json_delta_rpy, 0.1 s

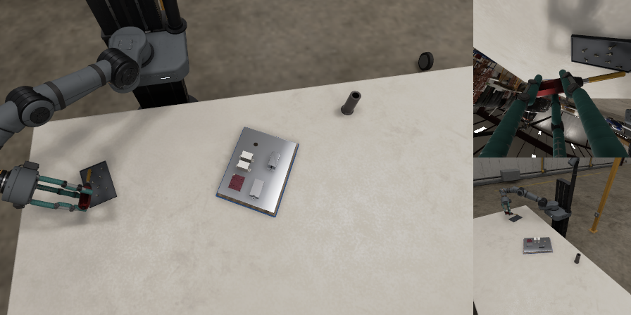R 615 -158 105, 19 78 -59, -48 -45 -75, 45. Base. Camera 935 288 1002, -40 4 -92, 14 99 -2

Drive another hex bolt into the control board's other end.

{"arm": {"position": {"x": 0.1, "y": -2.4, "z": -6.7}, "rotation": {"roll": -0.2, "pitch": 0.2, "yaw": -0.3}, "grip": 0.23}}
